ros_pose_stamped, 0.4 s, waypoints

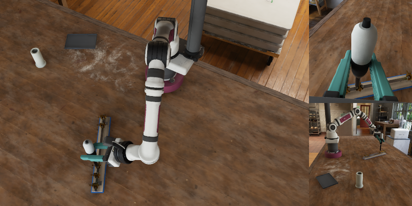R 505 -24 916, 22 -86 -47, -97 -25 0, 30. Camera 763 382 1848, -48 -27 -84, -49 87 -1
pose: {position: {x: 0.5049, y: -0.0236, z: 0.9157}, orientation: {x: 0.676, y: -0.526, z: 0.407, w: 0.316}}
gripper: {position: 0.0297}

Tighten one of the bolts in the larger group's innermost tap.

pose: {position: {x: 0.5047, y: -0.0208, z: 0.9059}, orientation: {x: 0.676, y: -0.526, z: 0.407, w: 0.316}}
gripper: {position: 0.0000}
